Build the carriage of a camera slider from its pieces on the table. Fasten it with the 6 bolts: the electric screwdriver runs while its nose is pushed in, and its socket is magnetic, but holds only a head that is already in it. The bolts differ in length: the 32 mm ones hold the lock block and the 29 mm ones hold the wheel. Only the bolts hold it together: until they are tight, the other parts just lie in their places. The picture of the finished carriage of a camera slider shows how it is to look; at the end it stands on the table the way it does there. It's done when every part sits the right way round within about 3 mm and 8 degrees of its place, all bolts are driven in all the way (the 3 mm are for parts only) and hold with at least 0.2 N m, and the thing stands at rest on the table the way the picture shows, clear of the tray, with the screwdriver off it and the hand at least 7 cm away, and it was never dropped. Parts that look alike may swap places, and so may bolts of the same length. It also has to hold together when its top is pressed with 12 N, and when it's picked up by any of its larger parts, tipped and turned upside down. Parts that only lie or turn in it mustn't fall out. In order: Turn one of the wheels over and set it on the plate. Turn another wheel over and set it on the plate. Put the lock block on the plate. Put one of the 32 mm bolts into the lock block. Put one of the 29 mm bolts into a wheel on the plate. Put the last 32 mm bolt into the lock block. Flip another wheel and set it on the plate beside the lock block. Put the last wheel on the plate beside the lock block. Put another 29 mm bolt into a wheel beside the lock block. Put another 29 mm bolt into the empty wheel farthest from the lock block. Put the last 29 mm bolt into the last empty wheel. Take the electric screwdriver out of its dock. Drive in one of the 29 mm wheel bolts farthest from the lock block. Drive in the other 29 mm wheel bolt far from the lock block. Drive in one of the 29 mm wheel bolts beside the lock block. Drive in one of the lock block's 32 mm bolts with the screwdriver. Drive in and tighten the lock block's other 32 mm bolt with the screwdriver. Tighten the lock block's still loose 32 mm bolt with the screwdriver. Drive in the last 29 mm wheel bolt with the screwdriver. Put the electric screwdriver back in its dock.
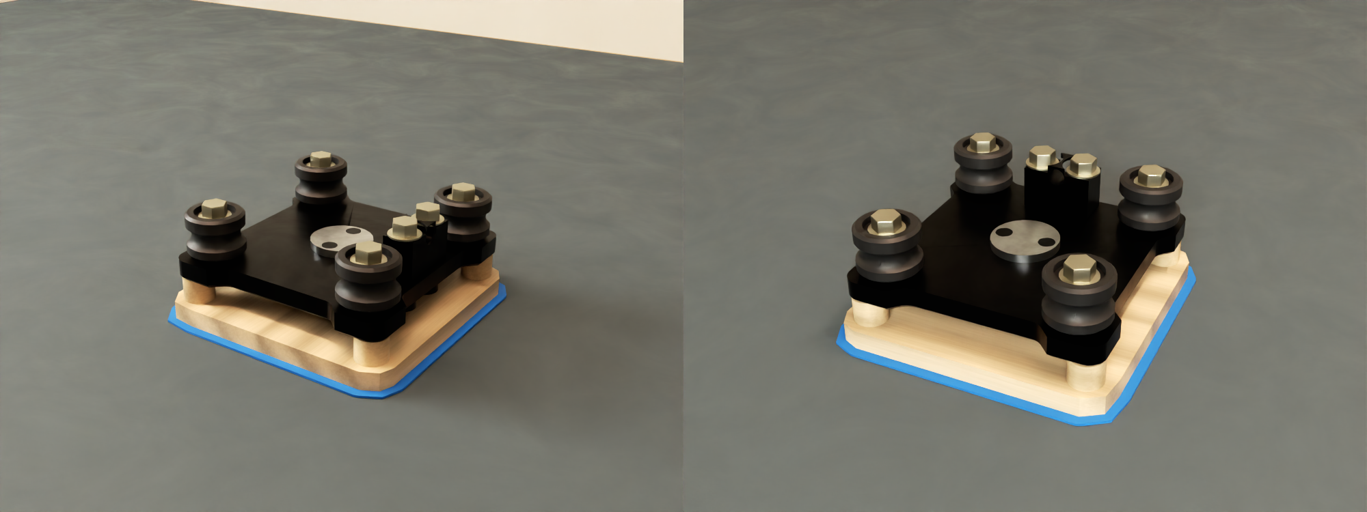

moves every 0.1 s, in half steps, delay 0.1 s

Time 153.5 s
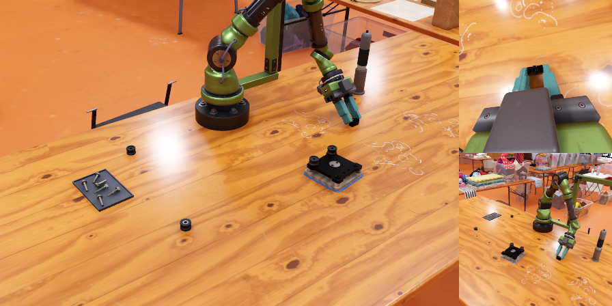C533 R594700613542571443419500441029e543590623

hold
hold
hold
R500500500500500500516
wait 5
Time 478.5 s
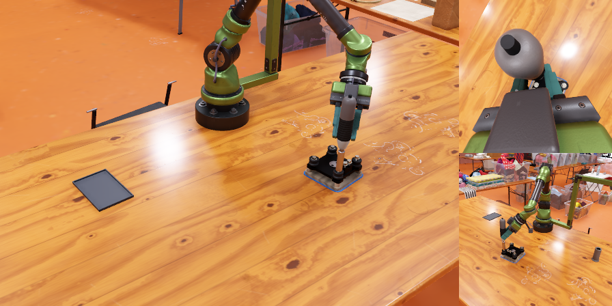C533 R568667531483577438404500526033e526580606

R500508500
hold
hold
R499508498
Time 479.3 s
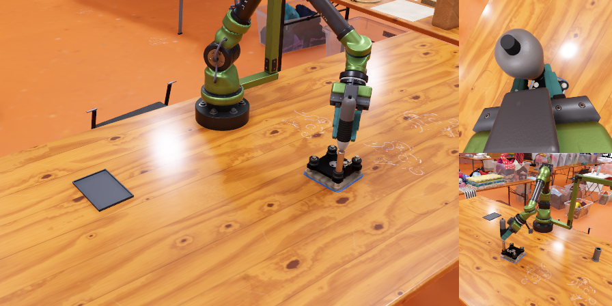C533 R568667531483577438404500527033e526580606

hold
hold
R500508500
hold
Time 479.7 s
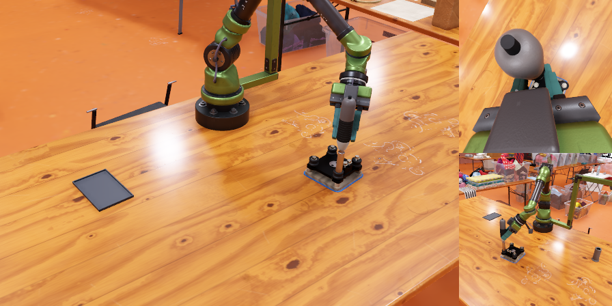C533 R568667531483577438404500527033e526581606

hold
hold
hold
hold
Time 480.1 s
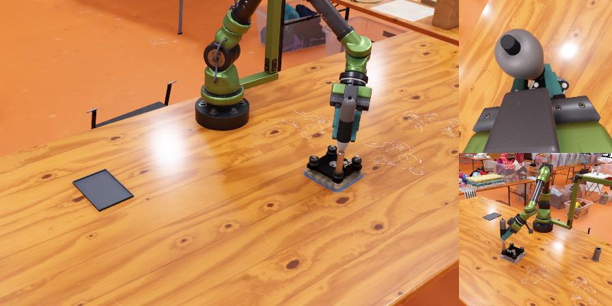C533 R568668531483576438404500526033e526581606

hold
hold
Re508502507
hold
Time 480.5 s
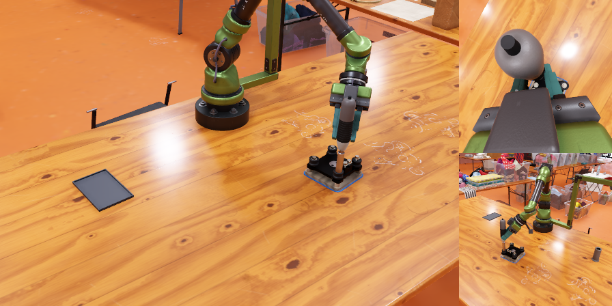C533 R568668531483576438404500527033e527581606

R500504500
R499500498
R499494498
R500488500
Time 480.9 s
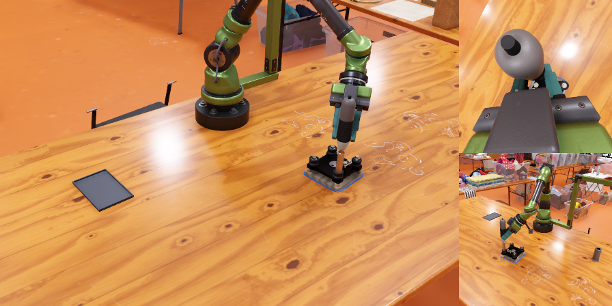C533 R568667531483577438404500527033e527580607

R500482500
R505472504
R517474516
R530482527
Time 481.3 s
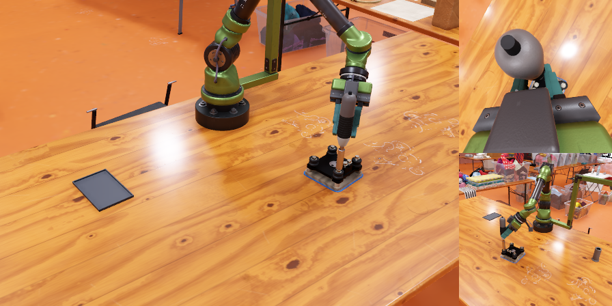C533 R569663532483577438404500527033e525579608

R537488537
R536494535
R523496524
R512498510
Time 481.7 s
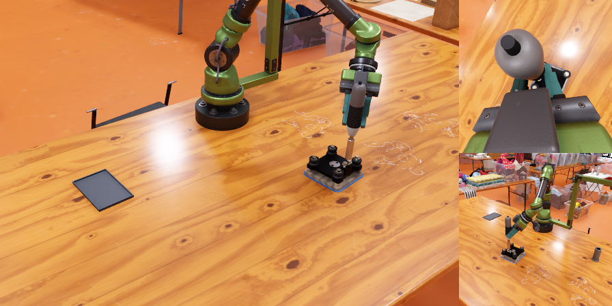C533 R576661540483577438404500527033e527580610

R504498503
hold
hold
R500498500
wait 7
R500500500
hold
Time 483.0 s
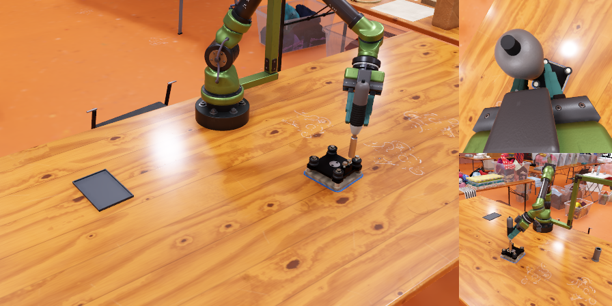C533 R577661540483577438404500527033e528580610

R498504501
R496508500
R496508500
hold
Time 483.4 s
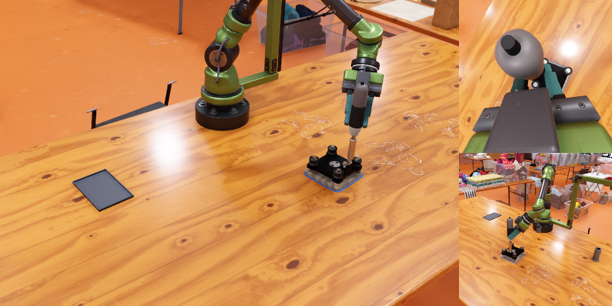C533 R576663540483577438404500527033e528580610

R500502500
R500502500
R500502500
R501502502
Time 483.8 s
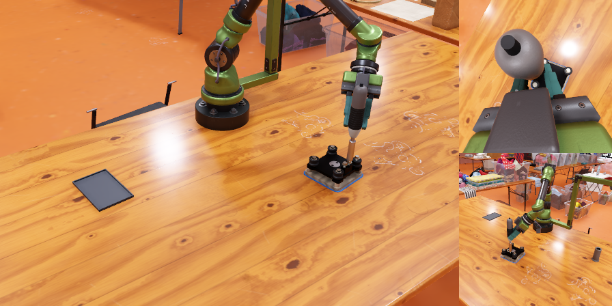C533 R576664540483577438404500527033e528581610

R501502502
hold
hold
hold
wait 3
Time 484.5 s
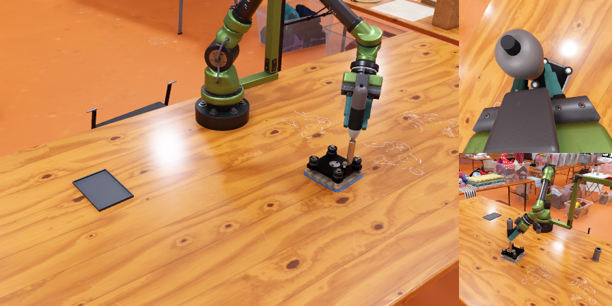C533 R576664540483577438404500527033e528581610

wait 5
R500496500
R500494500
R499494498
hold
R499498498
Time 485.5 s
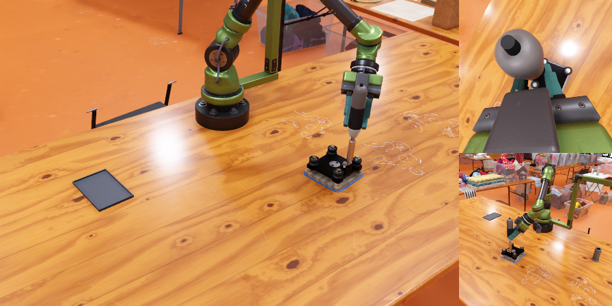C533 R576663540483577438404500527033e528581610

R500500500
R500502500
R500502500
hold
R500500500
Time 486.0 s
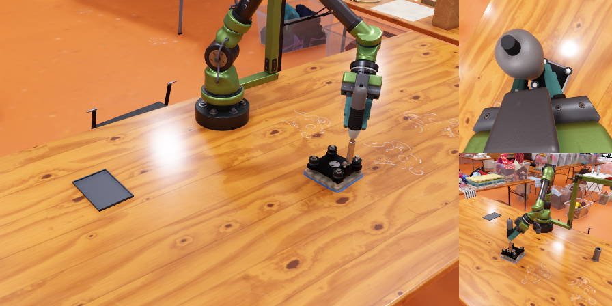C533 R576664540483577438404500527033e528581610

hold
hold
Re504500507
hold
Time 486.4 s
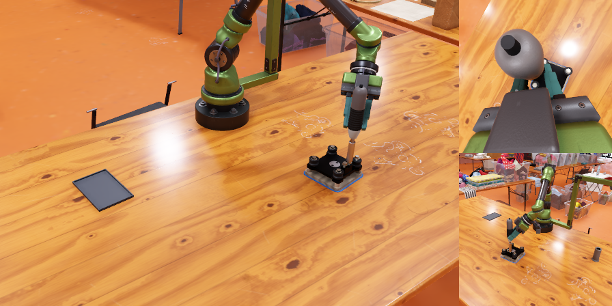C533 R576664540483577438404500527033e529581610

hold
hold
hold
hold
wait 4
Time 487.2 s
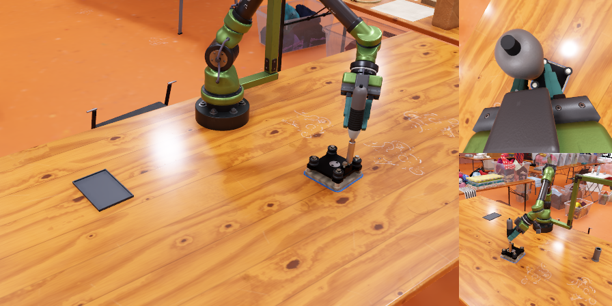C533 R576664540483577438404500527033e529581611

R500502500
R501504502
hold
R503502501
hold
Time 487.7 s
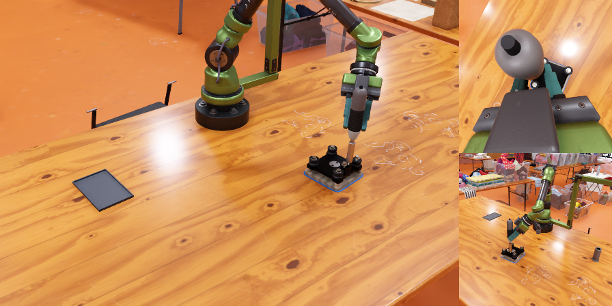C533 R576665540483577438404500527033e529581610

R502502499
hold
R500502500
R500504500
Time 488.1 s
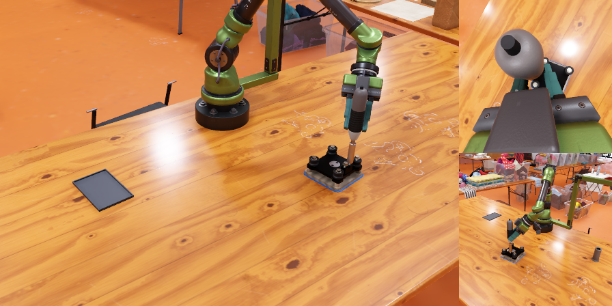C533 R576665540483577438404500527033e530581610

hold
R500504500
hold
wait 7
R500506500
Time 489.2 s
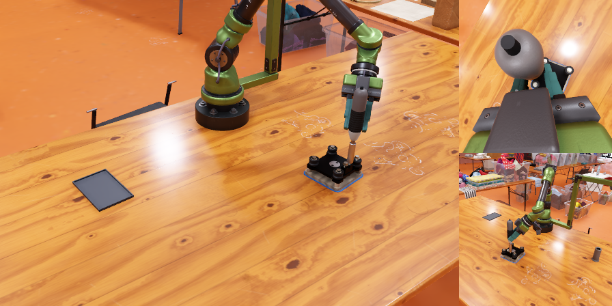C533 R576665540483577438404500527033e530581610

hold
R500508500
hold
hold
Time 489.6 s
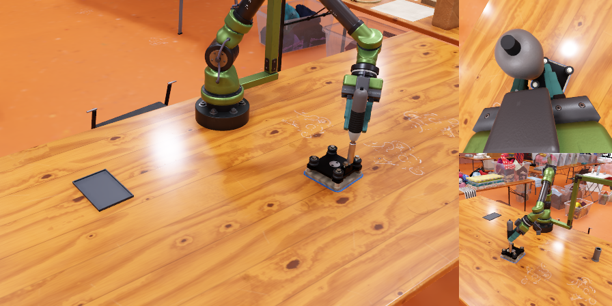C533 R576666540483576438404500527033e530582610

hold
R499508498
hold
hold
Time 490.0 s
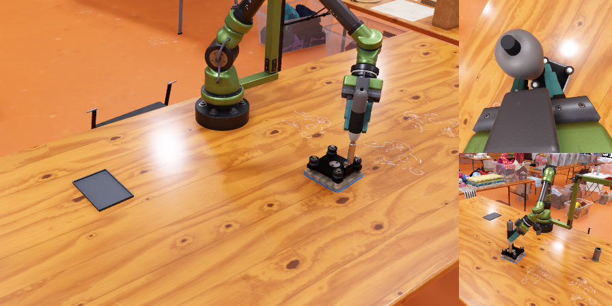C533 R576666540483577438404500527033e530582610

R500506500
hold
R500508500
hold
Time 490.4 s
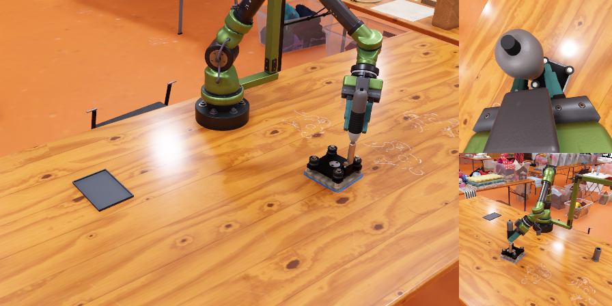C533 R576666540483577438404500527033e530582610

hold
hold
hold
hold
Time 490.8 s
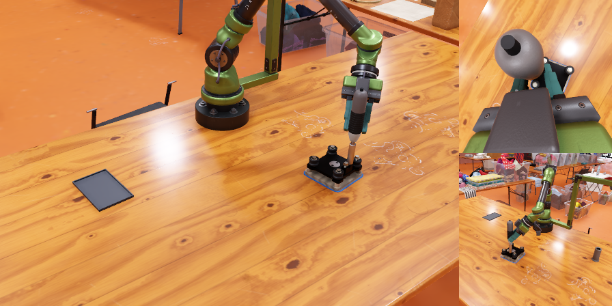C533 R576667540483576438404500527033e530582610

hold
hold
hold
hold
